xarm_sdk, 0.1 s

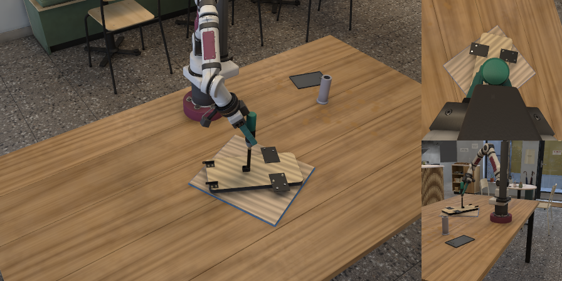R 393 -84 170, 18 46 -87, 94 -34 1, 30. Camera 1183 -754 1045, -63 42 -65, 55 83 0
arm.set_servo_cartesian([392.7, -83.9, 169.8, 179.7, -29.7, 70.0])
arm.set_gripper_position(314)

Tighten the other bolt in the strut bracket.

arm.set_servo_cartesian([389.2, -90.3, 171.6, 179.7, -29.5, 69.9])
arm.set_gripper_position(0)
